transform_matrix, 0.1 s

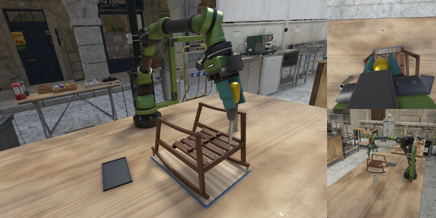R 578 41 262, 36 7 -93, 18 -98 0, 39. Camera 871 -317 416, -84 41 -35, 47 88 -9
matrix: 0.915 0.178 0.362 0.578 0.164 -0.984 0.070 0.041 0.369 -0.004 -0.929 0.262; gripper: 0.039

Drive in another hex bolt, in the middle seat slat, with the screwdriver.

matrix: 0.914 0.177 0.364 0.580 0.163 -0.984 0.070 0.029 0.371 -0.004 -0.929 0.277; gripper: 0.029
